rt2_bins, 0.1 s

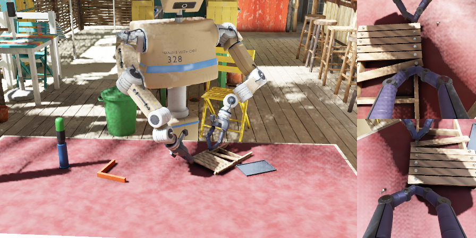R 409 -149 25, -20 64 -75, 96 29 0, 0, tips 0 -6 143, 0 1 142. L 361 -9 39, 17 -55 -82, -96 -29 -1, 0, tips 0 4 145, 0 -6 146. Base. Camera 1716 -903 828, -82 44 -37, 47 88 0

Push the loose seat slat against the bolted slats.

0 128 129 128 128 128 128 255 128 128 128 128 128 128 128 127 128 128 128 128 255 128 128 128 128 128 128 128 128 128
